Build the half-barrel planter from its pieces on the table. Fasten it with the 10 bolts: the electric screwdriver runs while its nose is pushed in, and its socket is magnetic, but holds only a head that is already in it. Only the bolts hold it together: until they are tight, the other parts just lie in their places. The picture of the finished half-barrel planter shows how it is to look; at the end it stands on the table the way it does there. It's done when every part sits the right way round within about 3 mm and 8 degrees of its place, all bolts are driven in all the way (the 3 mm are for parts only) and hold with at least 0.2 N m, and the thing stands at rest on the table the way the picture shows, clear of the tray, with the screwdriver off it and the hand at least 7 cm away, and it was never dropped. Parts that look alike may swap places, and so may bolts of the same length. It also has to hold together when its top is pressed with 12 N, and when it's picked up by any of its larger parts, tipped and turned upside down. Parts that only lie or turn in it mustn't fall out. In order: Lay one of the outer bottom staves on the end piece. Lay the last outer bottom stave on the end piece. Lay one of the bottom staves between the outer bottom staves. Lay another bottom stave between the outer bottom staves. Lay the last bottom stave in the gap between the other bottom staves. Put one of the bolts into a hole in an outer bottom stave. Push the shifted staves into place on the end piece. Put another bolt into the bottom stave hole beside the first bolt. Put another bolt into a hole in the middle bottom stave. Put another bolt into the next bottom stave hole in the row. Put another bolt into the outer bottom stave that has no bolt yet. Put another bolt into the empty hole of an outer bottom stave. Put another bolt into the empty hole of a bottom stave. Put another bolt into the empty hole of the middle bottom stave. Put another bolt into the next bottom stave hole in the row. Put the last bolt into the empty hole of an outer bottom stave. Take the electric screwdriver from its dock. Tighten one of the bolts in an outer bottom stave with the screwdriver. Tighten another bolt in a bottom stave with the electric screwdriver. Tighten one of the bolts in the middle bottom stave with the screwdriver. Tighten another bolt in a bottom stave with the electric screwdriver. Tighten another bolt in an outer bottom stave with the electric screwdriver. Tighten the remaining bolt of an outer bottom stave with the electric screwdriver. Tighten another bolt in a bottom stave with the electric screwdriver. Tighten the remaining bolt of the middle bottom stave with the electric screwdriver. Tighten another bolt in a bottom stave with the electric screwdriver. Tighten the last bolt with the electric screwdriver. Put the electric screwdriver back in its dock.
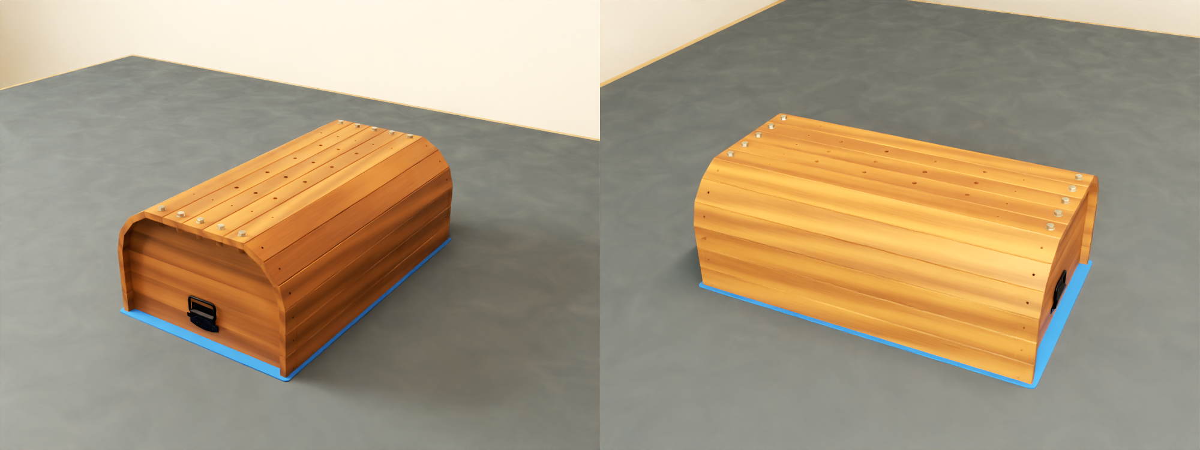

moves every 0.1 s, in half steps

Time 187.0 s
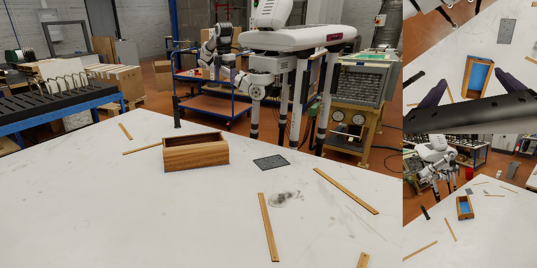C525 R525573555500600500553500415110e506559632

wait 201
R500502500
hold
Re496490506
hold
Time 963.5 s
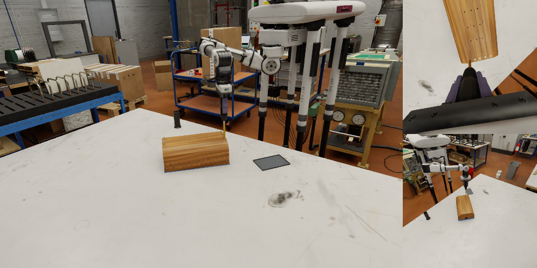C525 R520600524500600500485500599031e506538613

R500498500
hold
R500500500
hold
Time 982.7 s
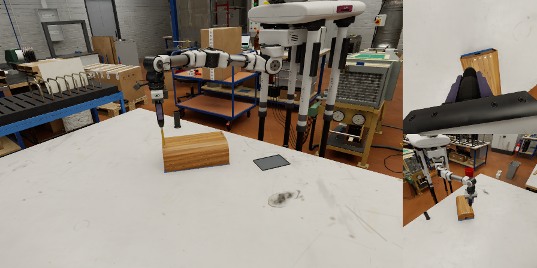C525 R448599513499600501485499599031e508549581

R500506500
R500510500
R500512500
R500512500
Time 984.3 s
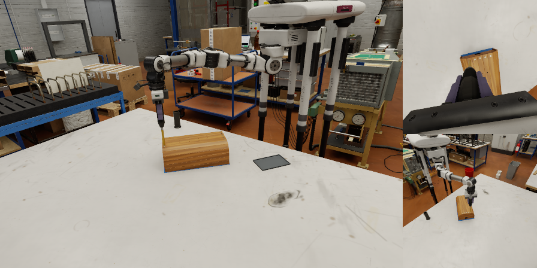C525 R448600513499600500485499599031e508549581

R500504500
hold
hold
hold
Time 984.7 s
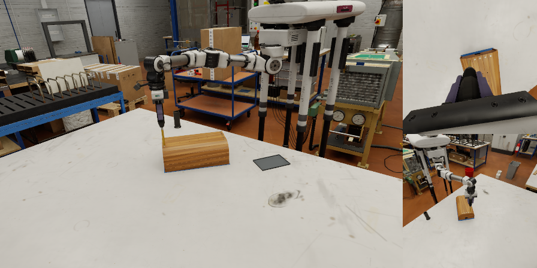C525 R448600513499600500485499599031e508549581

hold
hold
hold
hold
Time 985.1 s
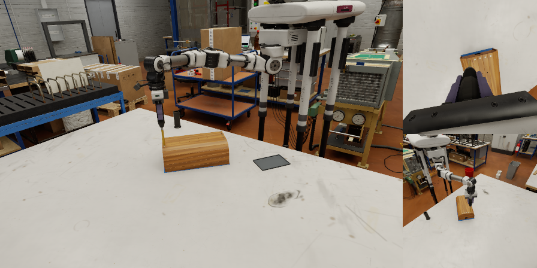C525 R448600513499600500485499599031e508549581

R500502500
hold
R500500500
hold
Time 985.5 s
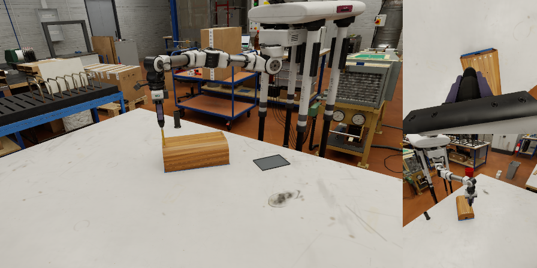C525 R448600513499600501485499599031e508549581

hold
R500502500
R500504500
R500506500
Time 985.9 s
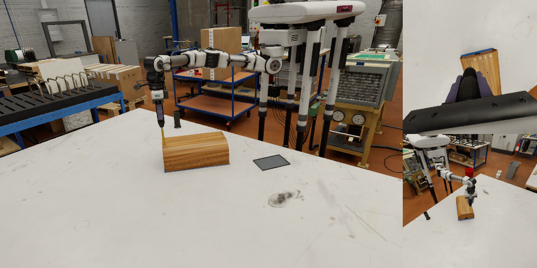C525 R448600513499600500485499599031e508549581

R500510500
R500512500
R500512500
R500512500
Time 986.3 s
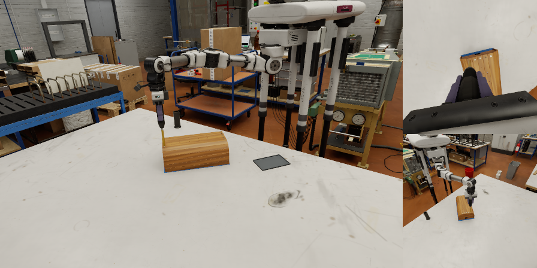C525 R448601513499600500485499599031e507550582

hold
hold
hold
R500510500
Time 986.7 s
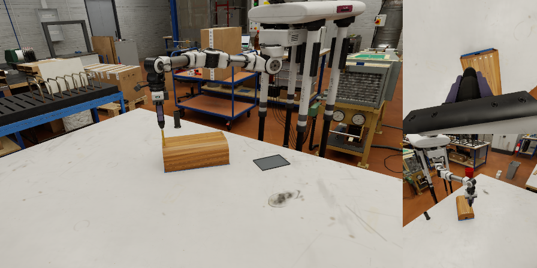C525 R448601513499600500485499599031e507550582

hold
hold
hold
hold
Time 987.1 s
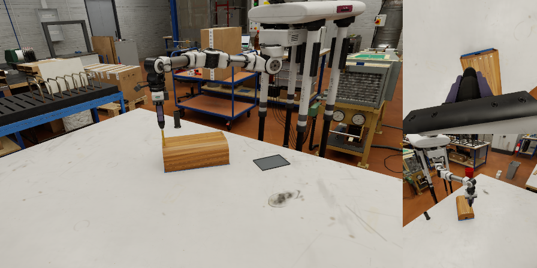C525 R448601513499600500485499599031e507550582

hold
hold
hold
hold
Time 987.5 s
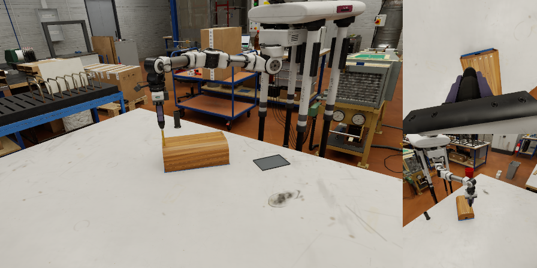C525 R448601513499600500485499599031e507550582

hold
hold
hold
hold
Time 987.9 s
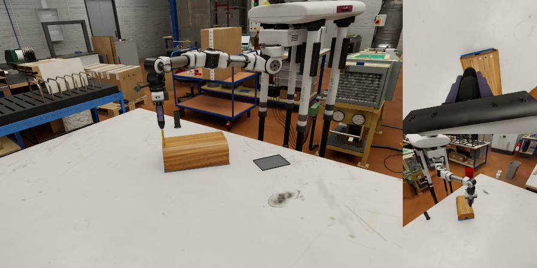C525 R448601513499600500485499599031e507550582

R500508500
R500510500
hold
hold
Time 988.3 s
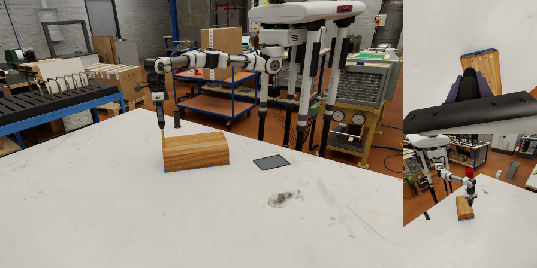C525 R448601513499600500485499599031e507550582

hold
hold
hold
hold
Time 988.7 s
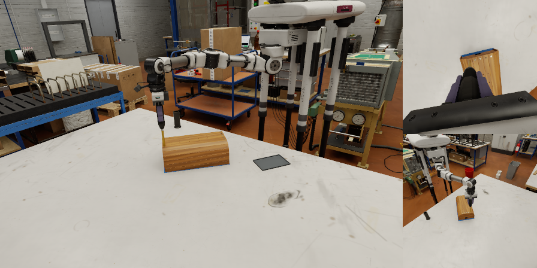C525 R448602513499600500485499599031e507550582

R500508500
hold
hold
R500508500
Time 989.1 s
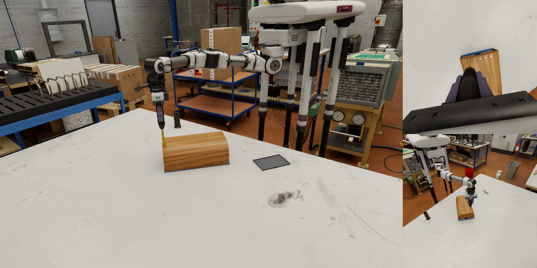C525 R448602513499600501485499599031e507550582

hold
hold
hold
R500508500
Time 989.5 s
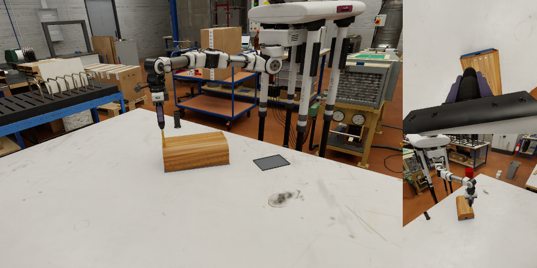C525 R448602513499600501485499599031e507550582

hold
hold
R498508501
hold
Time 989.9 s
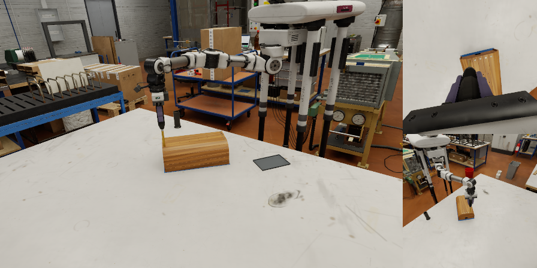C525 R448602513499600500485500599031e507550582

R500508500
R500508500
hold
hold
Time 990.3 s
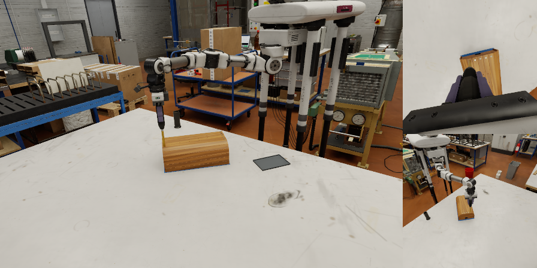C525 R448602513499600500485500599031e507550582

hold
hold
hold
hold
hold
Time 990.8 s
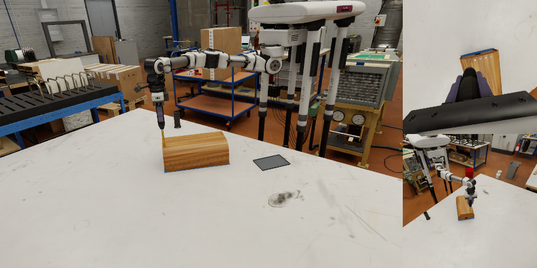C525 R448602513499600500485500599031e507550582

hold
hold
hold
hold
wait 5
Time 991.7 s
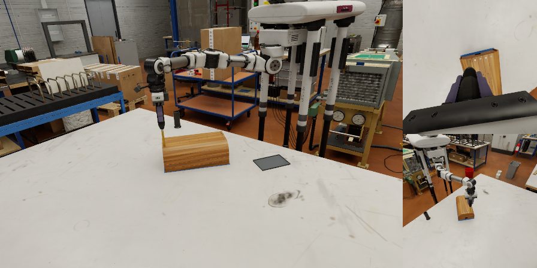C525 R448602513499600500485500599031e507550582

hold
hold
hold
hold
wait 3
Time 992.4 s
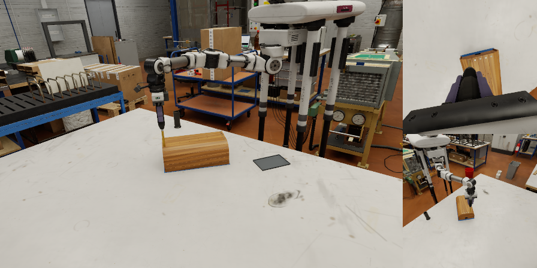C525 R448602513499600500485500599031e507550582

hold
hold
hold
R500504500
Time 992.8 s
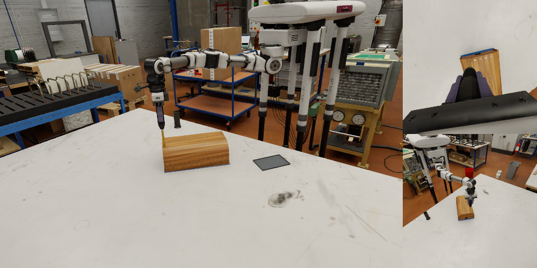C525 R448602513499600500485500599031e507550582

R500492500
R499482503
R499476507
R498472514
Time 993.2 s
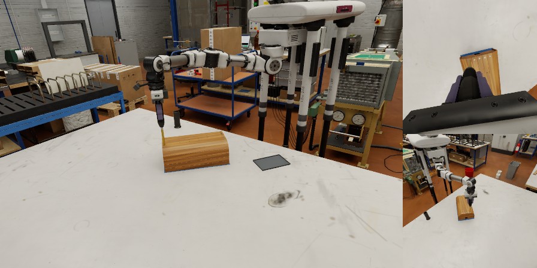C525 R448599514500600501485499599031e508549582

R497482526
R494496529
R494502521
R499504507
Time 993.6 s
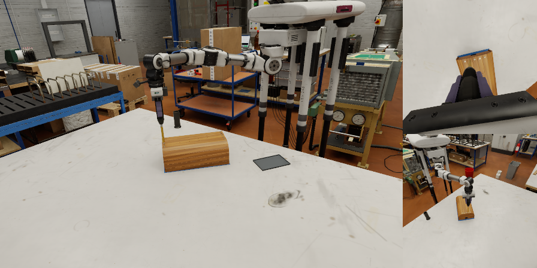C525 R447598519500600501485499599031e506548587

R503506501
R500506500
hold
R500502500
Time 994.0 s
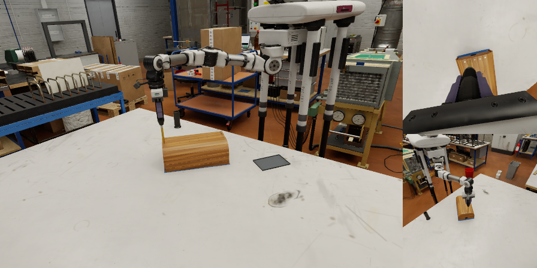C525 R447599519500600501485499599031e506549587

hold
R501504502
hold
hold
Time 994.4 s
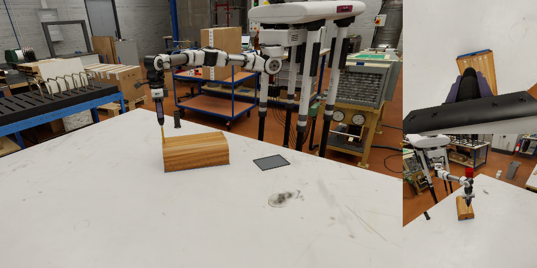C525 R447599519499600500485500599031e506549588

R500504500
hold
hold
hold
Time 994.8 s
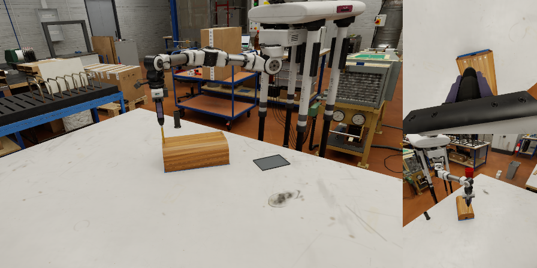C525 R447599519499600500485500599031e506549587

hold
hold
R500506500
R500508500
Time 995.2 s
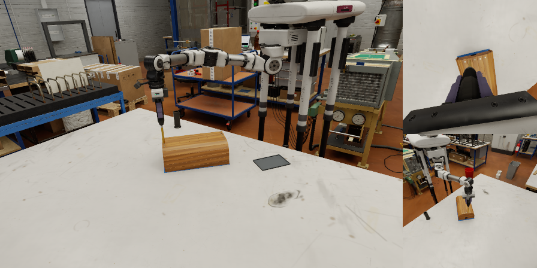C525 R447600519499600500485499599031e506549587

R500512500
R500512500
hold
R500510500
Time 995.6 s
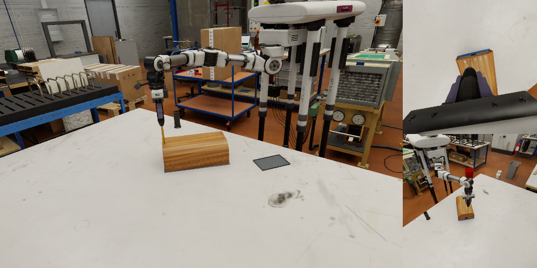C525 R447600519499600500485499599031e506549587

hold
hold
R498502501
R498496501
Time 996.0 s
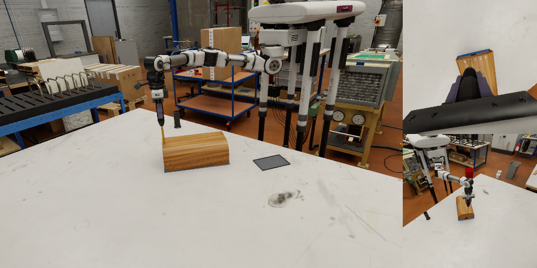C525 R447600519500600500485500599031e506549587

R500496500
hold
hold
R500496500
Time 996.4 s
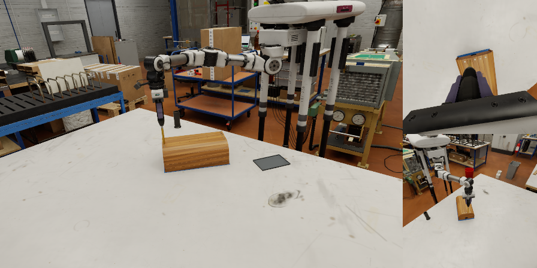C525 R447600519499600501485499599031e506549587

R500498500
hold
hold
hold
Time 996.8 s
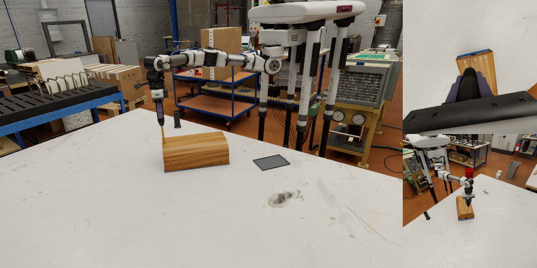C525 R447600519499600501485499599031e506549587

hold
hold
hold
hold
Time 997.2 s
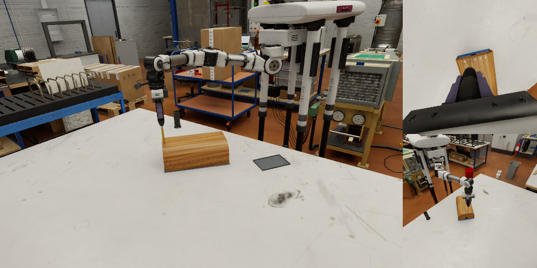C525 R447600519500600501485499599031e506549587

hold
hold
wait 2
R500500500
R500502500
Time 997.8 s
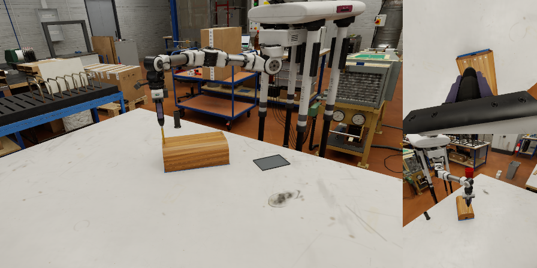C525 R447600519500600501485499599031e506549587

R500504500
R500508500
R500512500
R500512500
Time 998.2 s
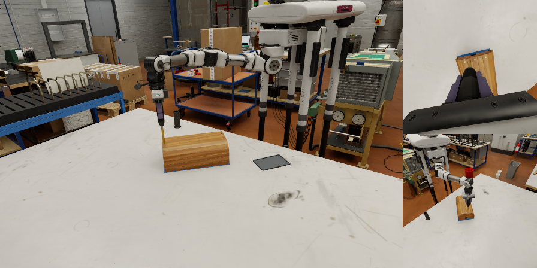C525 R448601519499600501485499599031e506549587

R500510500
R500510500
hold
hold
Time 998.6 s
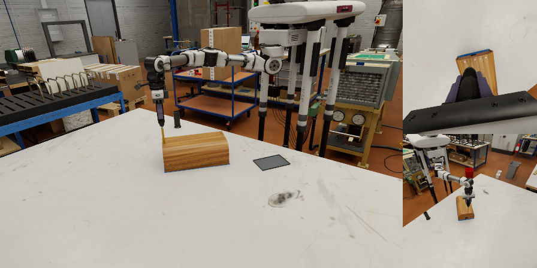C525 R448601519499600501485499599031e506549587

hold
hold
hold
hold
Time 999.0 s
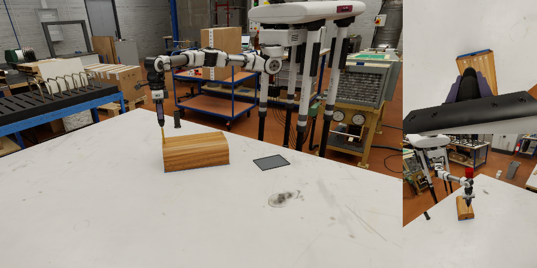C525 R448601519499600501485499599031e506549587

hold
hold
hold
hold
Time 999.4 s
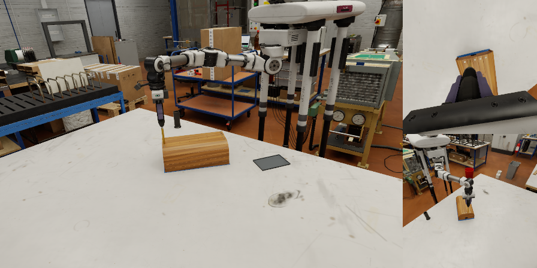C525 R448601519499600501485499599031e506549587

hold
hold
R500508500
hold
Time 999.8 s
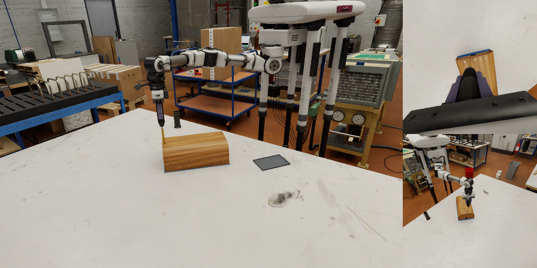C525 R448601519499600501485499599031e506549587

R500510500
R500512500
R500512500
hold
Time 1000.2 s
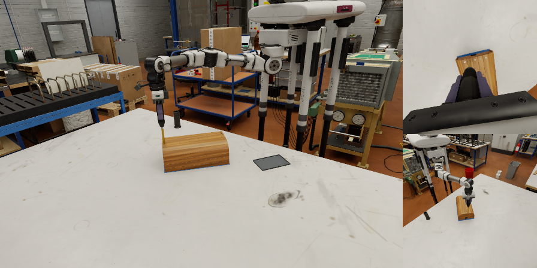C525 R448601519499600501485499599031e506549588

hold
R500510500
hold
R500510500
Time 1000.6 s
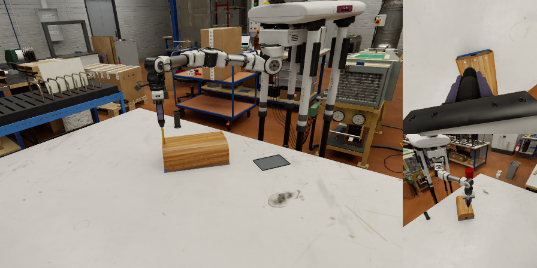C525 R448601519499600501485499599031e506550588

hold
R500510500
hold
R500510500
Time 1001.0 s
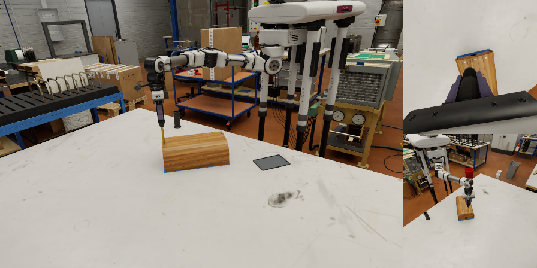C525 R448602519499600501485499599031e506550588

hold
R500510500
hold
R500510500
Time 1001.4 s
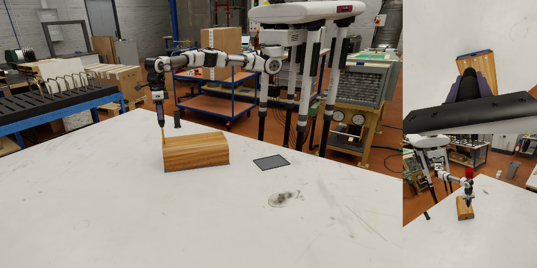C525 R448602519499600501485499599031e506550588

hold
hold
R500510500
hold
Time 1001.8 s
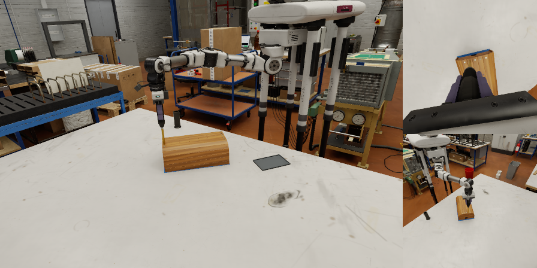C525 R448602519499600501485499599031e506550588

R500510500
hold
R500510500
hold
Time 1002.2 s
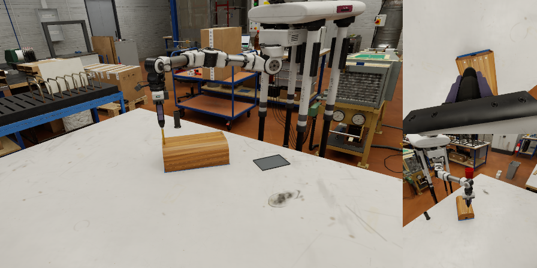C525 R448602519499600501484499599031e506550588

R500510500
hold
hold
hold
